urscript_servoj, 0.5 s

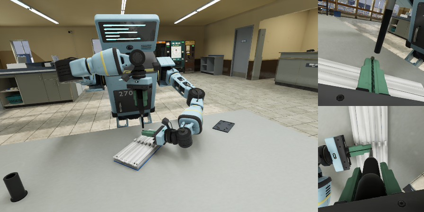R joints 133 12 -84 94 -78 97 119, 462 3 250, 1 -1 -100, -59 -81 0, 34. L joints 97 20 -91 60 -18 87 -108, 471 8 93, -64 -76 -8, -77 64 0, 2. Torso joints 366. Base. Camera 1173 -84 474, -92 23 -32, 25 97 -4
servoj([2.3166, 0.2148, -1.4729, 1.6417, -1.3594, 1.6996, 2.0770]) # right
rq_move(176) # right
servoj([1.7005, 0.3531, -1.5884, 1.0417, -0.3217, 1.5116, -1.8846]) # left
rq_move(251) # left
set_torso([0.366])
set_base([0.000, 0.000, 0.0000])

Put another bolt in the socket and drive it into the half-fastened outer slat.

servoj([2.3015, 0.2282, -1.4825, 1.6540, -1.3745, 1.6879, 2.0715]) # right
rq_move(254) # right
rq_move(254) # left
